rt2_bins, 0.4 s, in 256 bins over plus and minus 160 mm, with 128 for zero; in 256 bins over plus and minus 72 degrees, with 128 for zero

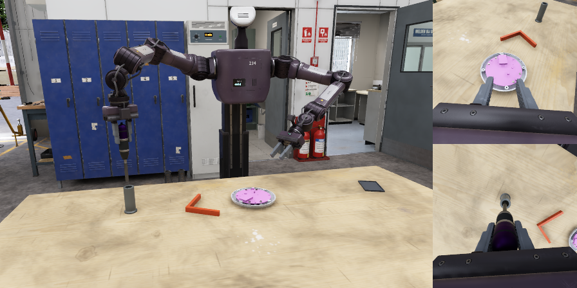R 533 -571 1040, 1 1 -100, -50 86 0, 34. L 484 36 924, 34 -74 -58, -91 -42 0, 40. Base. Camera 1615 -442 1273, -95 18 -24, 19 98 -2

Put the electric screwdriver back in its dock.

0 128 128 123 128 128 128 255 128 128 128 128 128 128 162 128 128 128
